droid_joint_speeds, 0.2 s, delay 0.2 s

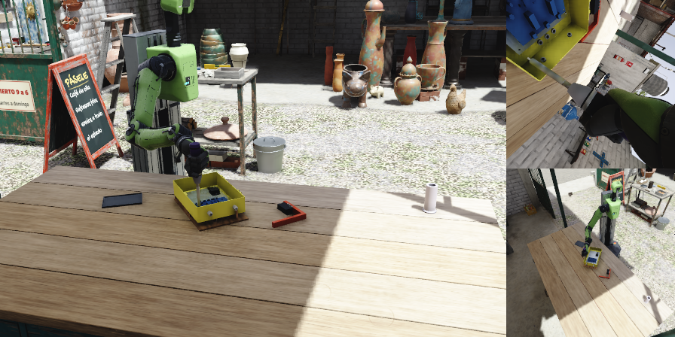R joints 26 45 78 -37 -51, 630 -619 979, 33 -93 -14, 93 35 -14, 0, tips 37 65 102, 20 34 72, 5 34 71, -9 30 67. Torso joints 639. Base. Camera 1667 -1791 1590, -52 77 -37, 84 55 -3

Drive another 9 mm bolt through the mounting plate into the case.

[-0.01, 0.00, 0.00, 0.01, 0.01, 1.00, 0.000, 0.000, 0.000, -0.002, 0.000, -0.005, 0.000, 0.000, 0.000, 0.000, 0.000, 0.000, 0.000, 0.000, 0.000, 0.00]
